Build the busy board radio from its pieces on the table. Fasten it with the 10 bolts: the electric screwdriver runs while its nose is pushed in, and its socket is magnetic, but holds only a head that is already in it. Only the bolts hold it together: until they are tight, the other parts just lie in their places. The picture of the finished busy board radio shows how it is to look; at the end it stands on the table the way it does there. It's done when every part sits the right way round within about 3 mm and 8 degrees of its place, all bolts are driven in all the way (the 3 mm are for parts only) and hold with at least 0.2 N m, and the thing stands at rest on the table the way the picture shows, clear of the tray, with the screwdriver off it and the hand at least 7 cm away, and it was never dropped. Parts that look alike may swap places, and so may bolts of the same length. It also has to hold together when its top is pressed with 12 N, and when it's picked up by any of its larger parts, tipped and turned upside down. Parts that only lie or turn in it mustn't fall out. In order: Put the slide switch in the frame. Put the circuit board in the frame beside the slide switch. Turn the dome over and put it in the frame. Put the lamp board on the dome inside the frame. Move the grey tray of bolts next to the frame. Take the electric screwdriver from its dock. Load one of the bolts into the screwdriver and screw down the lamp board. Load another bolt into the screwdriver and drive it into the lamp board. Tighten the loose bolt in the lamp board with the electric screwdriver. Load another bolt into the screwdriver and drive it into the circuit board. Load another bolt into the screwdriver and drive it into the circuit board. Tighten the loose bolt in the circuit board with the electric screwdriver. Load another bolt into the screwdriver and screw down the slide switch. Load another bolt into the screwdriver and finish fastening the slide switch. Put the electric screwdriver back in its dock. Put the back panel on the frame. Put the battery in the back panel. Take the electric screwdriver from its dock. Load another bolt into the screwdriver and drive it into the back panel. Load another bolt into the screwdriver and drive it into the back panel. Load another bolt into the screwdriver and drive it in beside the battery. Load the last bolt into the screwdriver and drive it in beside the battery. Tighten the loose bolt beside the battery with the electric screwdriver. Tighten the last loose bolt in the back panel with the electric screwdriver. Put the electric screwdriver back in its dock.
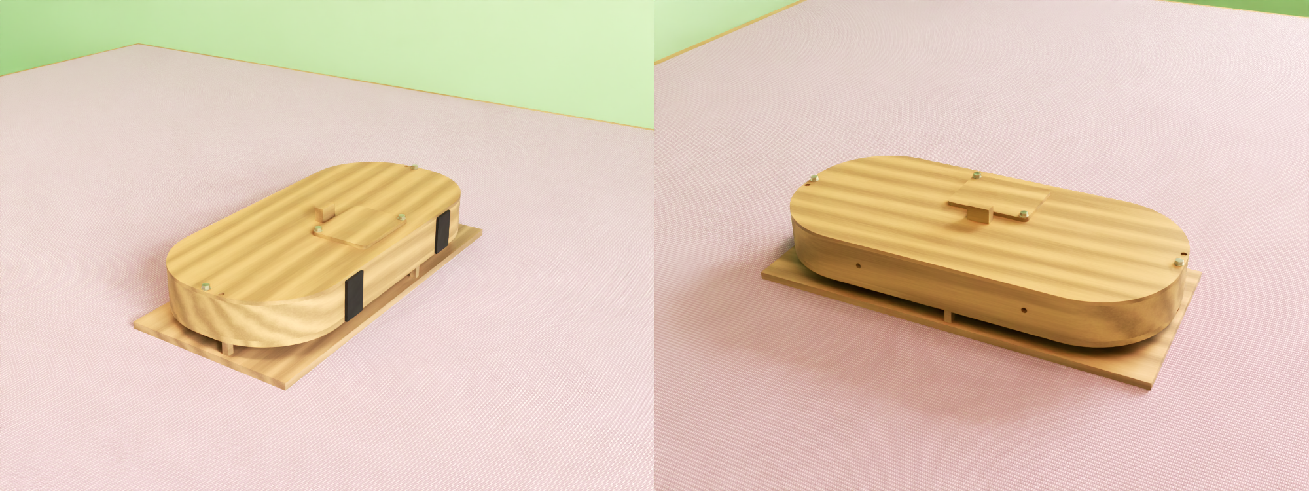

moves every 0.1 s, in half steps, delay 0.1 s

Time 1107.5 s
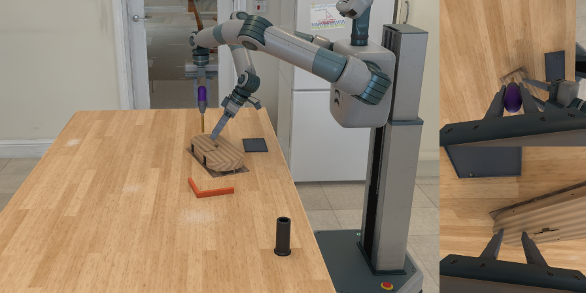C521 R494683754448585508485500401050e526581820 L483655765501600499600499503034e533570698

L502496497
hold
L504496498502500501500
hold
hold
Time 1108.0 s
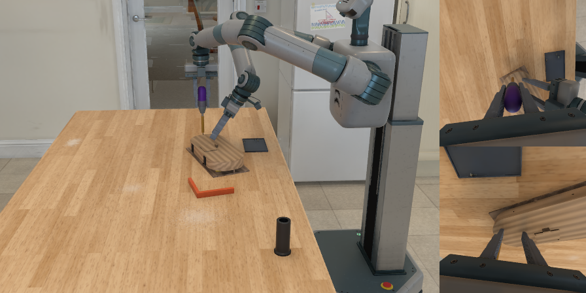C521 R494683754448585508485500401050e526581820 L483655764500600499600500503034e533570698

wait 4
L501496498
hold
hold
L503496499
hold
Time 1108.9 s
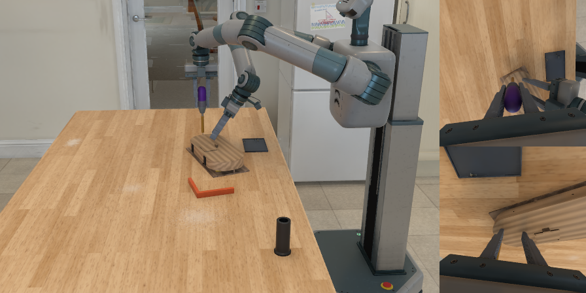C521 R494683754448585508485500401050e526581820 L483655764500600500600500503034e533570697

hold
hold
hold
hold
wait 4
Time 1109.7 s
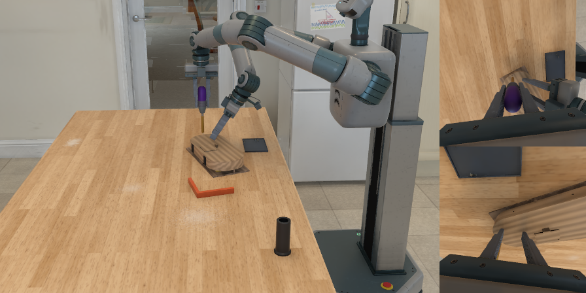C521 R494683754448585508485500401050e526581820 L483655764500600500600500503034e533570697

hold
hold
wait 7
L503496502
L502496508
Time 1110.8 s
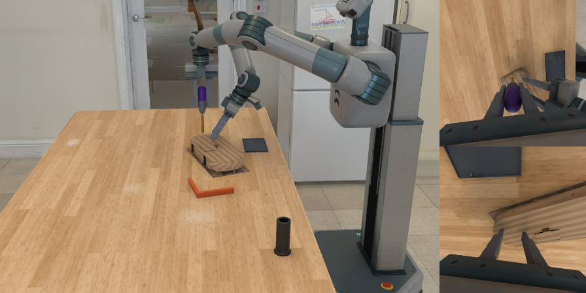C521 R494683754448585508485500401050e526581820 L483655764500600500600500503034e533570697

L502498513
L502498513
hold
L502500501
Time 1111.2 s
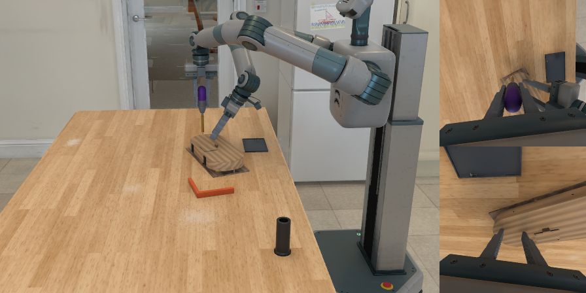C521 R494683754448585508485500401050e526581820 L483655766500600500600500503034e533570699

L503500499
L503502499
L503502499
hold
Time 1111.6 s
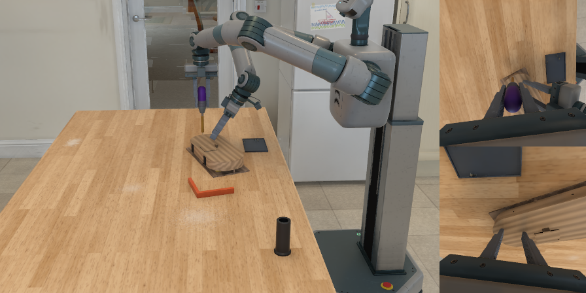C521 R494683754448585508485500401050e526581820 L483656767500600500600500503034e533571699

L499500497
L503496499
hold
hold
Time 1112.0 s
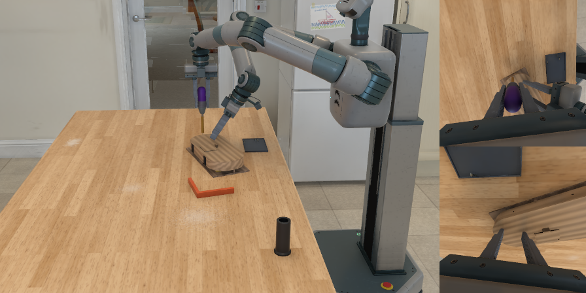C521 R494683754447585508485500401050e526581820 L483656767501600500600499503034e533571699

hold
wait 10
L504496498
L504498498
hold
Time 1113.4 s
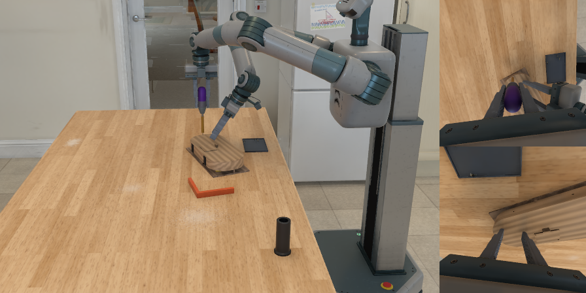C521 R494683754448585508485500401050e526581820 L483656767500600500600500503034e533571699

L503498499
hold
L500498500
hold
L499496497
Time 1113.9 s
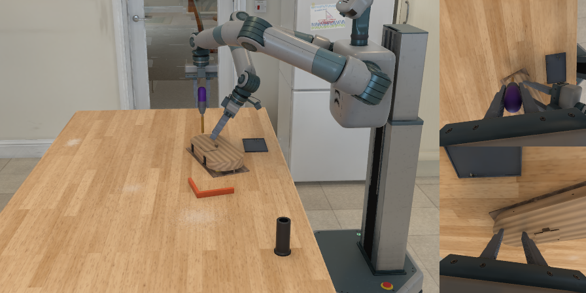C521 R494683754448585508485500401050e526581820 L483656767500600500600500503034e533571699

L500496496
L501496494
L504496493
hold
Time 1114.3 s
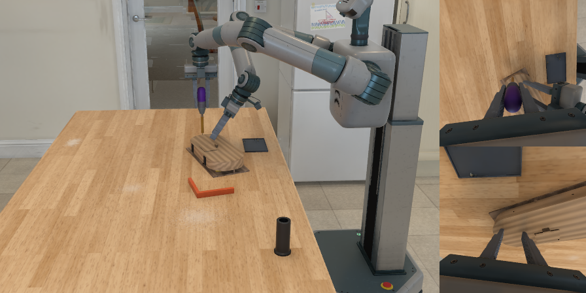C521 R494683754448585508485500401050e526581820 L483657767501600500600499503034e532571699

L506496497
hold
L506498501
L503496502
